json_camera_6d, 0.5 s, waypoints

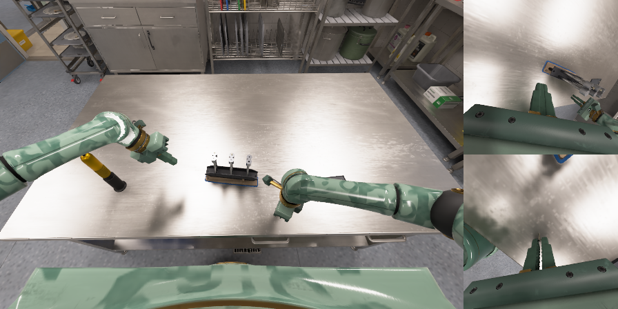R 176 202 656, 0 57 82, 48 -72 50, 6. L -203 23 629, 50 45 74, 86 -37 -36, 0. Base. Head 0 55. Camera 1430, 0 -57 -82
{"right": {"position": [0.176, 0.202, 0.656], "rotation": [-0.880, -0.392, 0.269, 0.475, -0.723, 0.502], "gripper": 0.006}, "left": {"position": [-0.203, 0.023, 0.629], "rotation": [-0.107, -0.814, 0.571, 0.858, -0.366, -0.360], "gripper": 0.000}, "base": [0.000, 0.000, 0.000], "head": [0.000, 0.958]}

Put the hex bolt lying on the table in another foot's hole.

{"right": {"position": [0.158, 0.143, 0.612], "rotation": [-0.999, 0.015, 0.048, -0.001, -0.964, 0.265], "gripper": 0.000}, "left": {"position": [-0.203, 0.023, 0.629], "rotation": [-0.107, -0.814, 0.571, 0.858, -0.366, -0.360], "gripper": 0.000}, "base": [0.000, 0.000, 0.000], "head": [0.000, 0.959]}
